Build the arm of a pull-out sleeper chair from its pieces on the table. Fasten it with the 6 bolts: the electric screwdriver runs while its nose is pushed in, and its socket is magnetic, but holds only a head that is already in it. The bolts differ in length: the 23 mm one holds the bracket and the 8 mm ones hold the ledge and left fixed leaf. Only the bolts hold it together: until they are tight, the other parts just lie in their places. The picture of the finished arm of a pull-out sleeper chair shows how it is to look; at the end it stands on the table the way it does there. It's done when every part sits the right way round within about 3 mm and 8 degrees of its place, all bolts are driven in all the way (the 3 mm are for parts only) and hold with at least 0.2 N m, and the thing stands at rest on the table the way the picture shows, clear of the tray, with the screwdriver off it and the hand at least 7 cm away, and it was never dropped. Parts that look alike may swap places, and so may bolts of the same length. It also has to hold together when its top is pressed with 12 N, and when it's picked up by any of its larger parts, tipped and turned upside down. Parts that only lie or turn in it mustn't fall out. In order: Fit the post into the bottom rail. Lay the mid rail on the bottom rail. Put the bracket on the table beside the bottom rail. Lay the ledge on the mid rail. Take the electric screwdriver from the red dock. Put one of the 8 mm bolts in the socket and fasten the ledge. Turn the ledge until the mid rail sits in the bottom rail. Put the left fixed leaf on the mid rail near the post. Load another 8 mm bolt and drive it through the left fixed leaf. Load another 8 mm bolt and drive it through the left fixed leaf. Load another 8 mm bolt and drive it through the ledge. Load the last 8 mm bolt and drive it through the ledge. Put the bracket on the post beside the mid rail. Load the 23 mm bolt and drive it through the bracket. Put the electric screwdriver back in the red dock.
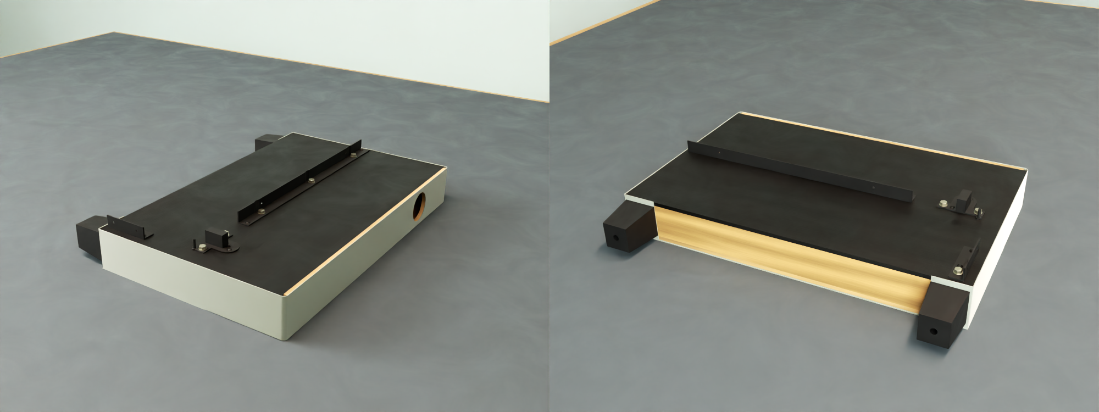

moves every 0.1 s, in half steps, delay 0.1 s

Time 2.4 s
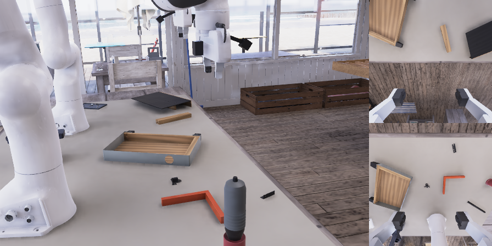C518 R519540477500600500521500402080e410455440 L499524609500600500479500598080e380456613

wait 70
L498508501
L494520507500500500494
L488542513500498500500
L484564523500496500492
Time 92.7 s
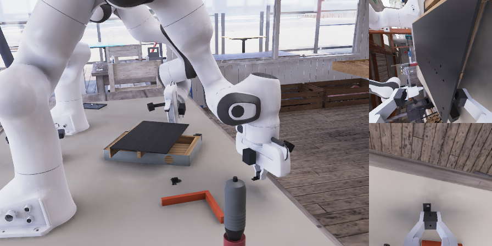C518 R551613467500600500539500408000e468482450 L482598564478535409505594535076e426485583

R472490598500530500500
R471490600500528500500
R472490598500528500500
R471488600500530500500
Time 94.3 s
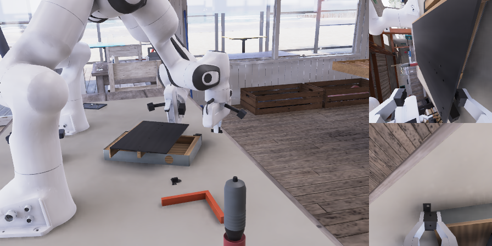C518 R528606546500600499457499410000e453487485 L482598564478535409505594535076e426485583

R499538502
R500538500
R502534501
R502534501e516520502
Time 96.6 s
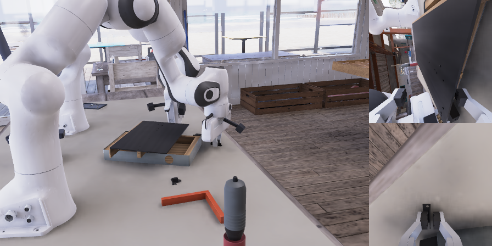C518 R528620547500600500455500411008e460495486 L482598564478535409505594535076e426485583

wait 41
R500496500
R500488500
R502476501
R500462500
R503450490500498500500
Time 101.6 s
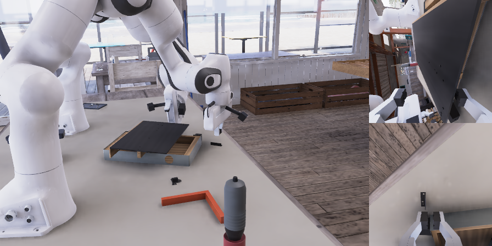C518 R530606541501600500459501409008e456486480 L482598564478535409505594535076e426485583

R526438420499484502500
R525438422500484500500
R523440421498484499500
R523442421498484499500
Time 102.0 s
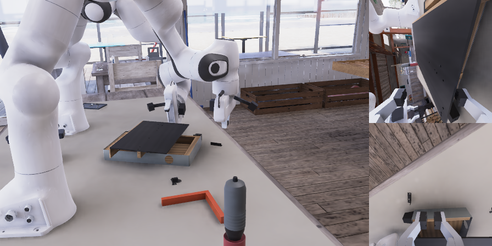C518 R534595527500600501468501405011e453476470 L482598564478535409505594534076e426485583

R523442421499484502500
R523442421499484502503
R521442421499484502500
R520444418500484500505
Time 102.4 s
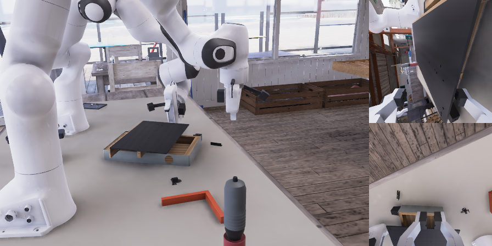C518 R539581509500600500482500402011e449469461 L482598564478535409505594534076e426485583

R518448418500484500500
R515450419498484499500
R512454416498484501500
R508456415499484502500
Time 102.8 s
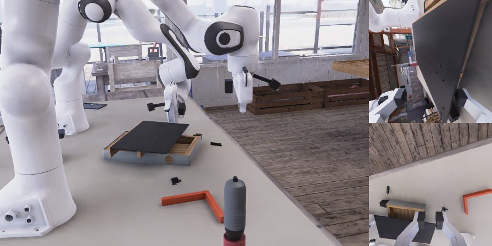C518 R543569492500600500495500400016e443465453 L482598564478535409505594535076e426485583

R505460412500482500500
R501464411500482500504
R499468411500482500500
R495470410499480502503
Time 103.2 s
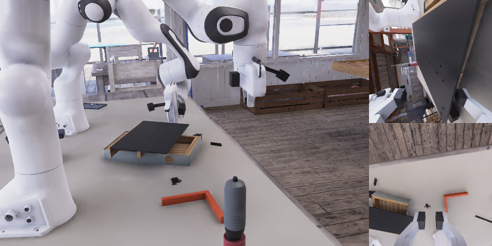C518 R544561473500600500508500400018e438461447 L482598564478535409505594535076e426485583

R491474409498480501500
R488476406498480499500
R486478405500480500500
R482480406500480500503
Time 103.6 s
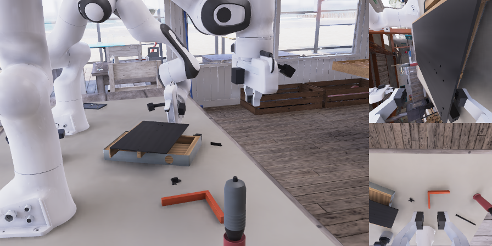C518 R542555454500600500524500403021e432459442 L482598564478535409505594535076e426485583

R480482406500480500500
R475486406500478500500
R471488407499478502500
R467492408498478501503
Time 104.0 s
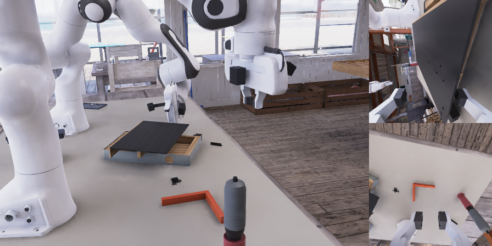C518 R538551434500600501539501408024e426457437 L482598564478535409505594535076e426485583

R462494409498478499500
R459496412500478500500
R455498413500478500500
R450500416500476500504
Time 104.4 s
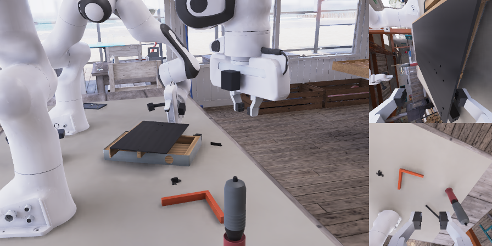C518 R530550415500600500555500416027e420456434 L482598564478535409505594535076e426485583

R446502417500476500500
R443508420498478501500
R440512424498478501500
R439516428500476500503
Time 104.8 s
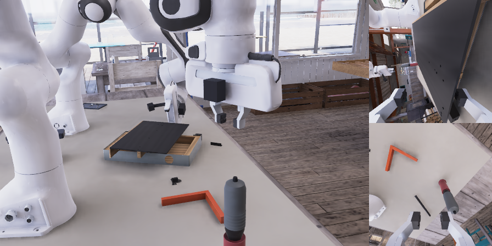C518 R519551397500600500569500427031e413456431 L482598564478535409505594535076e426485583

R438522430500478500500
R437528435500478500500
R435534441500478500500
R434538445500478500503
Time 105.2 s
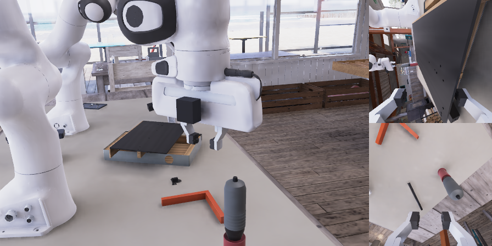C518 R506555383500600501580500441034e407456429 L482598564478535409505594535076e426485583

R435544449499478502500
R436548454498478501500
R435556458498480499500
R433560463500480500503
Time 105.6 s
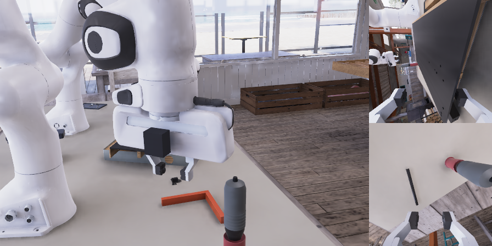C518 R492564372500600500590500455037e404456427 L482598564478535409505594535076e426485583

R431562465500480500500
R430562467500480500500
R430564467499480502500
R435564466498480501503
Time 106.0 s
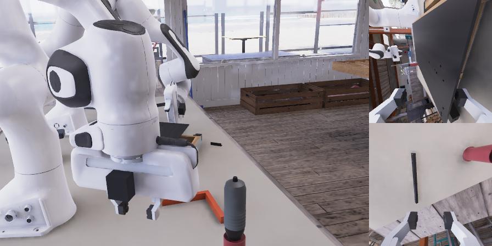C518 R480576365500600501595500468040e405456425 L482598564478535409505594535076e426485583

R437560466498480499500
R445552473500484500500
R460536481499488502500
R478522488
